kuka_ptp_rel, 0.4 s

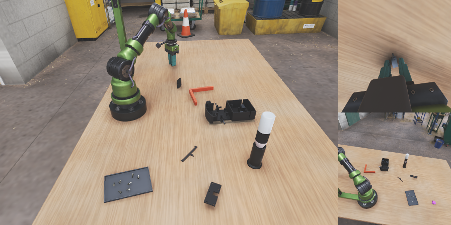R joints -53 55 28 73 -46 70 31, 191 495 20, 0 -1 -100, 57 -82 1, 23. Camera 260 -793 579, -7 80 -60, 100 5 -5

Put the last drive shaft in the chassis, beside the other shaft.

PTP_REL {A1 0.07, A2 -0.04, A3 0.02, A4 0.11, A5 0.03, A6 -0.08, A7 0.00}
GRIP(0.2)
